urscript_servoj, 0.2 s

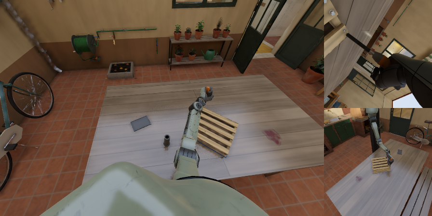R joints -32 30 65 -67 -21 -24, 831 319 206, 91 -42 -3, 42 91 -6, 0, tips 44 76 123, 27 49 77, 8 48 77, -13 45 70. Torso joints 629. Base. Head 50 50. Camera 79 59 845, 41 49 -77, 76 -64 0
servoj([-0.5537, 0.5197, 1.1310, -1.1778, -0.3650, -0.4165])
rq_move(255)
set_thumb([0.044, 0.076, 0.123])
set_index([0.027, 0.049, 0.077])
set_middle([0.008, 0.048, 0.077])
set_ring([-0.013, 0.045, 0.070])
set_torso([0.629])
set_base([0.000, 0.000, 0.0000])
set_head([0.8706, 0.8722])

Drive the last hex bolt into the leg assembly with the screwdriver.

servoj([-0.5515, 0.5187, 1.1280, -1.2055, -0.3620, -0.3869])
set_thumb([0.043, 0.078, 0.122])
set_index([0.028, 0.056, 0.070])
set_middle([0.007, 0.055, 0.073])
set_ring([-0.013, 0.047, 0.068])
set_head([0.8679, 0.8725])
